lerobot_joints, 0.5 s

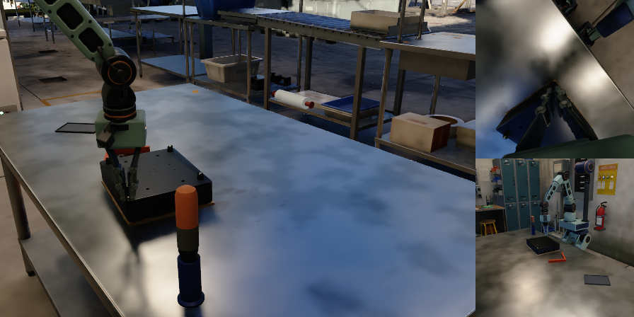R joints -22 18 -16 126 21 35 109, 412 82 87, 3 12 -99, -88 48 3, 4. Torso joints 282. Base. Camera 83 -780 532, 54 75 -38, 81 -59 -1
{"j1.pos": -21.8, "j2.pos": 18.3, "j3.pos": -16.0, "j4.pos": 126.5, "j5.pos": 20.7, "j6.pos": 34.7, "j7.pos": 108.8, "grip.pos": 3, "t1.pos": 281.7, "forward.pos": 0.0, "left.pos": 0.0, "turn_left.pos": 0.0}

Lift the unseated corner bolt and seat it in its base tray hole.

{"j1.pos": -21.9, "j2.pos": 18.2, "j3.pos": -16.1, "j4.pos": 126.2, "j5.pos": 20.3, "j6.pos": 35.2, "j7.pos": 108.9, "grip.pos": 0, "t1.pos": 281.8, "forward.pos": 0.0, "left.pos": -0.1, "turn_left.pos": 0.0}
